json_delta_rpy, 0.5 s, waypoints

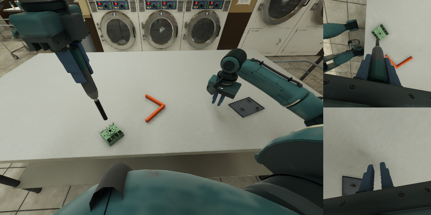R 423 -391 65, 8 -13 -99, 83 56 -1, 15. L 412 76 299, -1 -2 -100, 94 -35 0, 28. Base. Head -17 46. Camera 106 -24 452, 66 -21 -72, -30 -95 0

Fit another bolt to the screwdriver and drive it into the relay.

{"right": {"position": {"x": -19.8, "y": -57.8, "z": 7.5}, "rotation": {"roll": 3.7, "pitch": 1.2, "yaw": -32.8}}, "left": {"position": {"x": -0.3, "y": -0.1, "z": 1.0}, "rotation": {"roll": 0.1, "pitch": 0.0, "yaw": 0.0}, "grip": 0.00}, "base": {"forward": 0.1, "left": 0.1, "turn_left": 0.0}}
